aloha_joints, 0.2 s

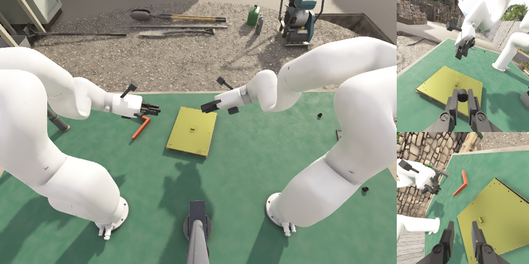R joints 32 5 -18 138 84 61 -78, 446 -54 160, 1 88 -47, 50 -41 -76, 30. L joints 14 7 -27 141 73 86 -133, 427 181 175, 0 -96 -28, -96 -7 26, 17. Camera -90 -1 795, 55 -1 -84, -2 -100 0
[0.251, 0.128, -0.469, 2.456, 1.267, 1.495, -2.320, 0.19, 0.561, 0.094, -0.316, 2.415, 1.471, 1.057, -1.363, 0.34]

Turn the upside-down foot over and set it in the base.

[0.347, 0.217, -0.462, 2.434, 1.452, 1.563, -2.486, 0.00, 0.508, 0.138, -0.340, 2.413, 1.523, 1.206, -1.701, 0.34]
